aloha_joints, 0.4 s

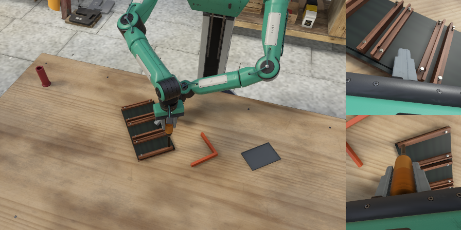R joints 72 8 -77 54 -111 88 15, 727 -35 183, 0 0 -100, 50 -86 0, 33. L joints 50 10 -98 77 -14 -41 -94, 615 -129 30, 73 -46 -51, -54 -84 0, 0. Torso joints 735. Base. Camera 1411 192 1122, -61 -19 -77, -30 95 0
[0.869, 0.170, -1.706, 1.350, -0.244, -0.724, -1.636, 0.00, 1.252, 0.133, -1.345, 0.948, -1.935, 1.529, 0.259, 0.30, 0.735, 0.000, 0.000, 0.000]

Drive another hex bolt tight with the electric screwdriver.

[0.870, 0.164, -1.716, 1.331, -0.219, -0.716, -1.644, 0.03, 1.247, 0.132, -1.345, 0.942, -1.935, 1.520, 0.253, 0.21, 0.734, 0.000, 0.000, 0.000]
